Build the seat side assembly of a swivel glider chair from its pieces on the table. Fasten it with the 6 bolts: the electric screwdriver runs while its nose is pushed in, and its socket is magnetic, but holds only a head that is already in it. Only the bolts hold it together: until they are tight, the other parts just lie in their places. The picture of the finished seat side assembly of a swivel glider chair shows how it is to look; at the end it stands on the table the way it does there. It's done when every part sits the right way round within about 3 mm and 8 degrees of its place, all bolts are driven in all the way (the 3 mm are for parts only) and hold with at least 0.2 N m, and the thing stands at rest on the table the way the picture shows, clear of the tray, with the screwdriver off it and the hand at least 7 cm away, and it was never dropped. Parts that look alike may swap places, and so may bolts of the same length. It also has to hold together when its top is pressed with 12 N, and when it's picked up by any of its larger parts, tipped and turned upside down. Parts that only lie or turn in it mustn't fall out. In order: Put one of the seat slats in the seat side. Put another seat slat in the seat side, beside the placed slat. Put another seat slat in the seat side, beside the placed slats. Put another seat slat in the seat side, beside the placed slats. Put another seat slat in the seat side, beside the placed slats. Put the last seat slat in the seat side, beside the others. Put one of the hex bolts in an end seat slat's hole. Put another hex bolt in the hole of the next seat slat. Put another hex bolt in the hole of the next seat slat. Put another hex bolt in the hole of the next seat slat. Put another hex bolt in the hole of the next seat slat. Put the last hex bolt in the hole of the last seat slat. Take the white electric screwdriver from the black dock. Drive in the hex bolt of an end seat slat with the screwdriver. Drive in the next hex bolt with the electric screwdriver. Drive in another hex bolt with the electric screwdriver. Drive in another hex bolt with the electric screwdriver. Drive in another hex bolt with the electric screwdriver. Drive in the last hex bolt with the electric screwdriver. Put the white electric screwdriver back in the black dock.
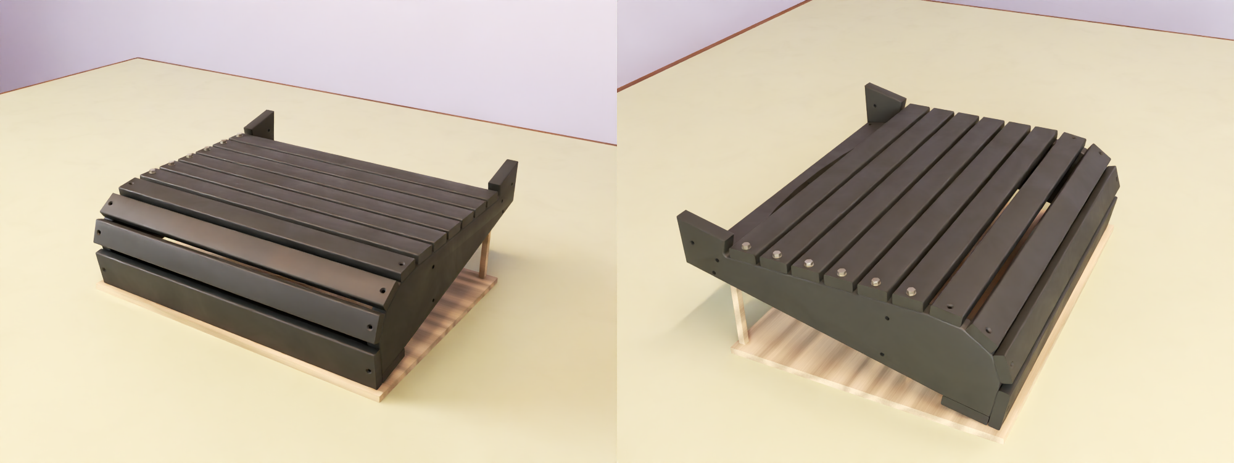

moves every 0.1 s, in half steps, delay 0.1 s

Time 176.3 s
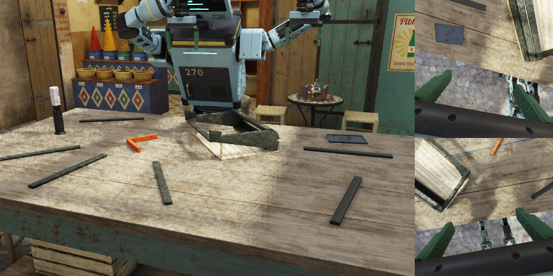C519 R473537654500600500404500528110e409514685 L595533636500600500404500527110e626502702

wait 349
R496502500
R490504502e487492507
R479506502497500501500e474486516
R466508505e463484524
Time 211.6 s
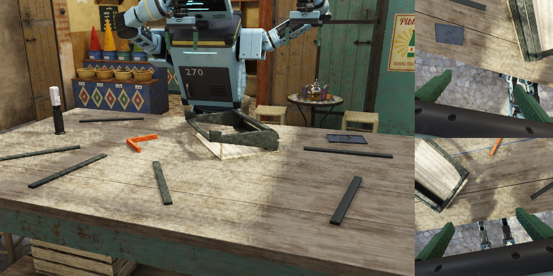C519 R471537654500600499404500528110e408513685 L595533636500600500404500527110e626502702

R452514507497500501500e451482534
R439516509495500502500e440478543
R427520510495500502500e434490545
R421524509495500502500
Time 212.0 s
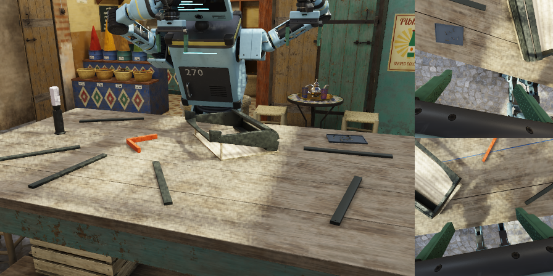C519 R460540656499600496404500528110e398509693 L595533636500600500404500527110e626502702

R417528509495500502500
R414528510495500502500
R414526510493500501500e434524549
R414524510492500503500
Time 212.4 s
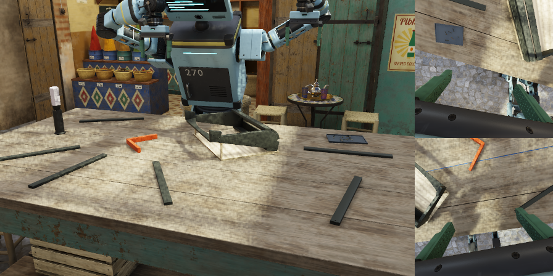C519 R441547658498600491404500528110e382514702 L595533636500600500404500527110e626503702

R413524512494500504500
R410524513495500502500
R410524513495500502500
R412524513494500504500
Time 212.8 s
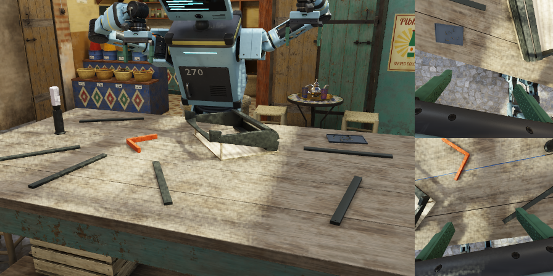C519 R421552660497599486404501528110e369520714 L595533636500600500404500527110e626502702

R412526513494500504500e459526567
R414526514494500504500
R415526513492500503500
R420524511493500501500
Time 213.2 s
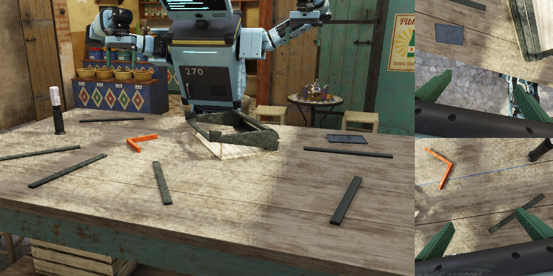C519 R404557663494598481404500528110e359527729 L595533636500600500404500527110e627502702

R423522510495502502500
R430520509495502502500
R443516507496500503500
R455514504496500503500
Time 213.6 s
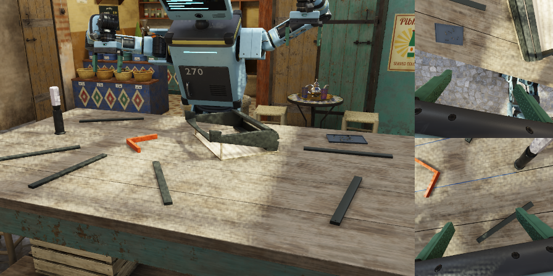C519 R386563666493597476404500528110e355533742 L595533636500600500404500527110e627502702

R470510502
R480506503
R492502503
R497500501
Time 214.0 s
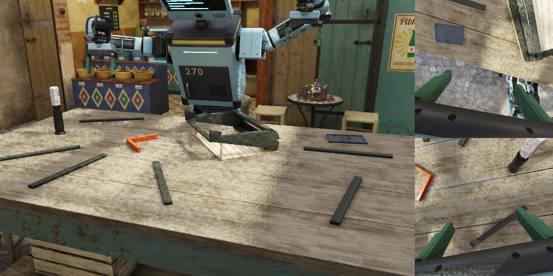C519 R379565667492597475404500528110e354535747 L595533636500600500404500527110e627502702

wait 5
L503502499
L505504498499500502500
L512506499500498504500
L517510497501498507500e508518506
